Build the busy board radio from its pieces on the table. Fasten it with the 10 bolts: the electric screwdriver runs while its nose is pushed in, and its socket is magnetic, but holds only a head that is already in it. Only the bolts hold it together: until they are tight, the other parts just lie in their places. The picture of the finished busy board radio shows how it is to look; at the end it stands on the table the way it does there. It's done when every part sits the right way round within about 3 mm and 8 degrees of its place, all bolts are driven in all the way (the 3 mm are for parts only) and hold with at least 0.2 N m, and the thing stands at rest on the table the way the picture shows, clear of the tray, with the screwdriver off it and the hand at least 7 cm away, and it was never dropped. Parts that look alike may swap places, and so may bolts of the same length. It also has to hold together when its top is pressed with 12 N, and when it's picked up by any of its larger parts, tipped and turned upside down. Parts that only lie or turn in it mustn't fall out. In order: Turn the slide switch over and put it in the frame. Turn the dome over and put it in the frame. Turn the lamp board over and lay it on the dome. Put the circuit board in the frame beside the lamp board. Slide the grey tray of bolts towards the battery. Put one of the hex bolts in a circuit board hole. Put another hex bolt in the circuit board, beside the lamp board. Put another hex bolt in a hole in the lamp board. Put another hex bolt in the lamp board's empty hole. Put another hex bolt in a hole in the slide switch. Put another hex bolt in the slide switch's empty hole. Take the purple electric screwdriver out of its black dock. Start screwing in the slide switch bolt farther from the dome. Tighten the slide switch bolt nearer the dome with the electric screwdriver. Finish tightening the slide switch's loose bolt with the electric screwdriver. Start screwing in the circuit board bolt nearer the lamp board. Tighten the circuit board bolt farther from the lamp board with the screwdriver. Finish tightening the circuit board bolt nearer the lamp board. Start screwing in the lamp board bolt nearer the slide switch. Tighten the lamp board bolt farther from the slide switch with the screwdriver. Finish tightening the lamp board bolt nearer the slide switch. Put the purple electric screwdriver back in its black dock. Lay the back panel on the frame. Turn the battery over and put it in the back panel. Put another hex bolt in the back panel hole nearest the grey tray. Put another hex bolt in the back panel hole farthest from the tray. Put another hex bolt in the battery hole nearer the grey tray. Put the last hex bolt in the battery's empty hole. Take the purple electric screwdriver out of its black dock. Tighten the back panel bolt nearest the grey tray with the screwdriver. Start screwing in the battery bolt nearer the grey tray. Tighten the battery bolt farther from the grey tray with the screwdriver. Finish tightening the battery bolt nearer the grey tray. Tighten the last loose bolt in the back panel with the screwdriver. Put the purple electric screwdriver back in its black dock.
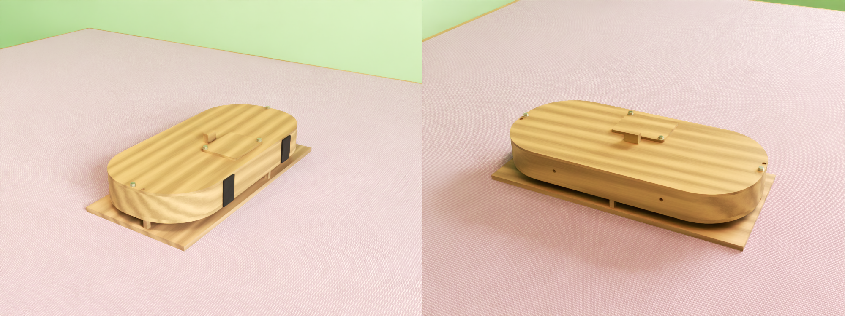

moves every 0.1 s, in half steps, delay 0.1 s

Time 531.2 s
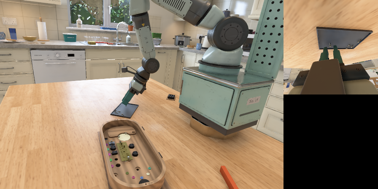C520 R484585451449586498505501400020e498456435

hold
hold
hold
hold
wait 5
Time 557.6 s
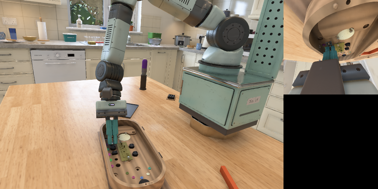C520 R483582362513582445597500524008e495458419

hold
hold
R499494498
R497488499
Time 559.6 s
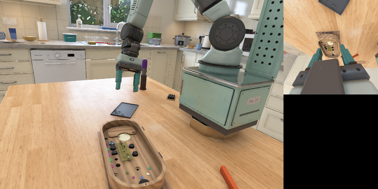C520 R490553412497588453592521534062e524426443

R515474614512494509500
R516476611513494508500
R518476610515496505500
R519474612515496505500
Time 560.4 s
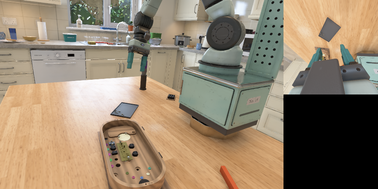C520 R497542458490595470586524545062e540419450

R518476615517496500500
R515476614516496498500
R517476613516498497500
R519476612516498497500
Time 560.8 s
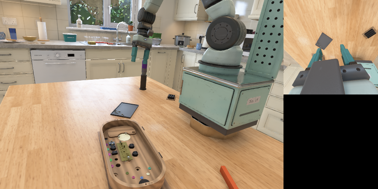C520 R500537480490597480584519550062e542418453

R519476612516498497500
R519478608515498495500
R522478609514498493500
R520480605514498491500
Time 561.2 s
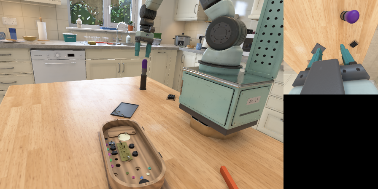C520 R504532503493599490584511553062e542421458

R517488589512498492500
R513500572511500494500
R507514550508500497500
R504522530
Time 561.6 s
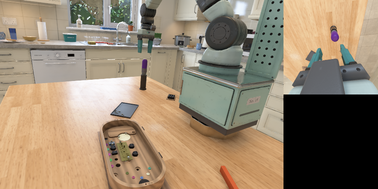C520 R508530522499600498584502555062e540425464

R502522512502500499500
R501516502
R499510498
R499504498
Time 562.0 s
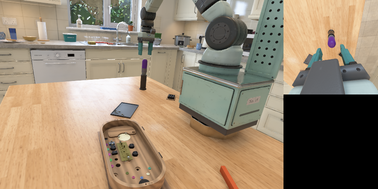C520 R509534526500600500584500554062e539428467

hold
hold
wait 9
R501508502
R503516503
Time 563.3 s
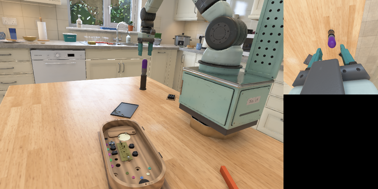C520 R508534526500600500584500554062e538428467

R504530505
R504544505
R503554503
R503560501
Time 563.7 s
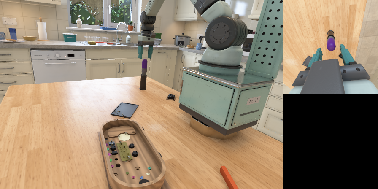C520 R509540527500600500584500554062e537431469

R502562499
R501560497
R501546497
R500532500
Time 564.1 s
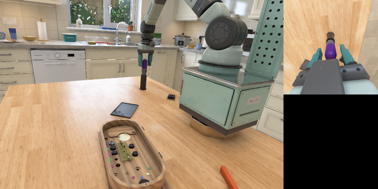C520 R509553527500600500584500554062e534437474

R501516502
R500506500
hold
R500500500500500500460
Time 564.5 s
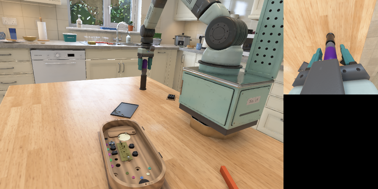C520 R510557527500600500584500554062e533439476

R500500500500500500460
R500500500500500500460
R500500500500500500460
R500500500500500500462
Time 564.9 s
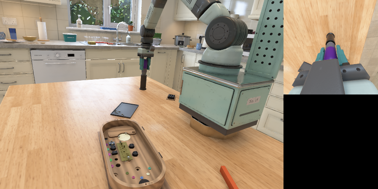C520 R509557527500600500584500554035e533439476

hold
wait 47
R501496502
R500486500
R500470500
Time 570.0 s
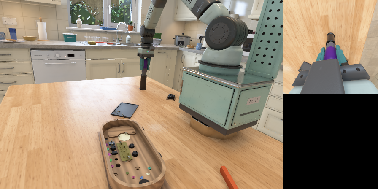C520 R510557527499600500584501554035e533439476

R499450498
R498432501
R498418501
R497412497500498500500e525460470
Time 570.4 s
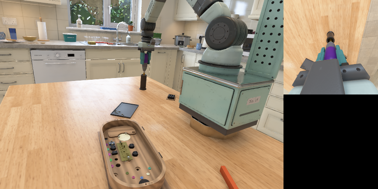C520 R509546527500600500584500554035e535434472

R497414491
R494424477500494500500
R488444455499488498500
R481462435499482498500
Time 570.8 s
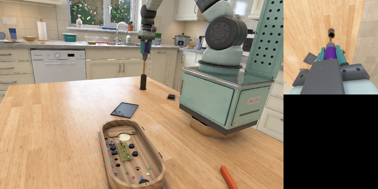C520 R509530523500600500582500557035e540426465

R476480415500478500500
R475488399500474500500
R473494393500472500500
R472496391497470499500
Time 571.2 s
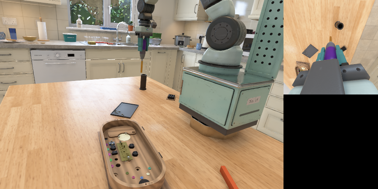C520 R504526505500600501572499570035e542419454

R473498395497472499500
R476498396500472500500
R474500397500472500500
R473502395500474500500
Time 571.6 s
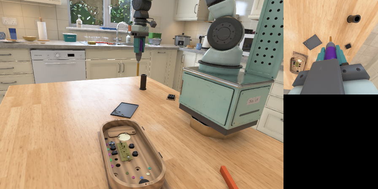C520 R498526484500600501556499583035e544414444

R474502392497474499500
R474500390498474501500
R474498390500472500500
R476500392500472500500
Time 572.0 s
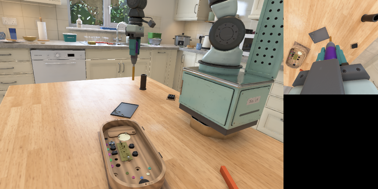C520 R493526461501600500539500592035e545412436

R476502392499474498500
R477504394497476499500
R478502391500474500500
R480502390500472500500
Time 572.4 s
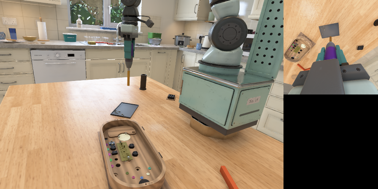C520 R488527439501600500521500598035e544411428

R484500391500474500500
R486500388498474501500
R486500390498474501500
R488500388498474501500e482508474
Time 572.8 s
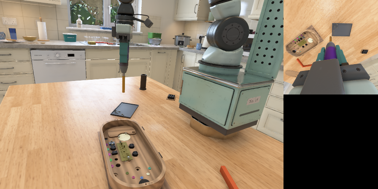C520 R485527416501600501502499600035e542411421

R490498389500474500500
R493496390500472500500
R492498388500472500500
R492500388498472501500
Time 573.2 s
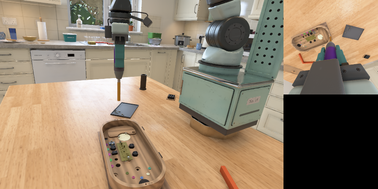C520 R483527393501600501482499598035e539413415

R494500394498472501500
R494500400498472501500
R494498413500476500500
R497498431500482500500
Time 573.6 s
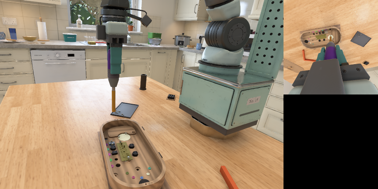C520 R481528372501600500463500593035e534417407

R497498455500488500500
R497498473498492501500
R500498489
hold
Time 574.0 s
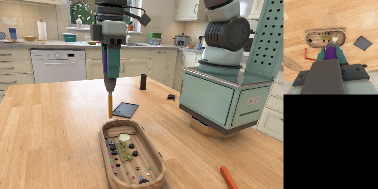C520 R481528363501600500456500590035e531419402

hold
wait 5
R500502500
R500512500e500504487
R502522499499500498500e501506472
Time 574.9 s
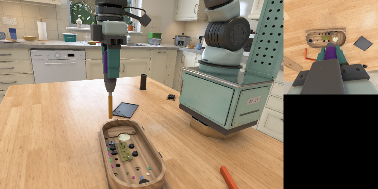C520 R481528363501600500456500590035e531419403

R502526499e504508463
R498524501e507508459
R496518501501502502500e508506463
R496510501
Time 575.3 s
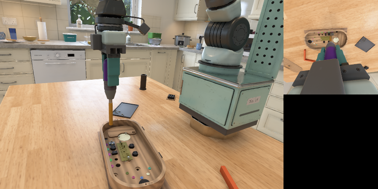C520 R481534363502600500456501590035e532421396

R498504501501500502500e504502486
R498500501
hold
hold
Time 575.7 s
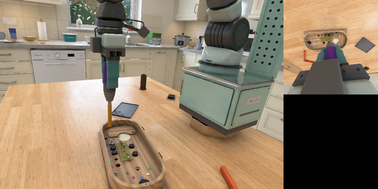C520 R480535363501600500456500590035e533421392

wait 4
R500502500
R502510499
R502524499
R502538499
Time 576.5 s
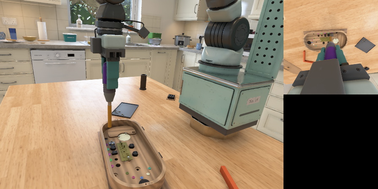C520 R480536363501600500456500590035e532421392

R500546500
R500544500
R500532500
R500520500
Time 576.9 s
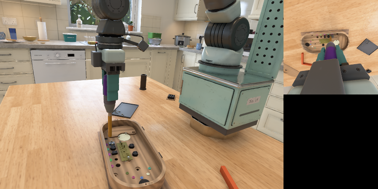C520 R481544363501600500456500590035e528425390

hold
R500502500
hold
hold
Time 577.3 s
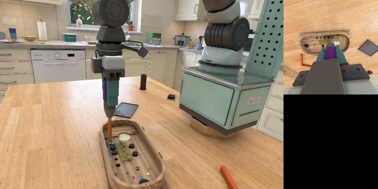C520 R481547363501600500456500590035e527427389

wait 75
R501500502
R503504503
R506508504
R506508504
R505506502
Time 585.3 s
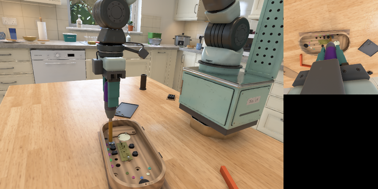C520 R481549364501600500456500590035e526427389

R503506503
R503504501
hold
hold
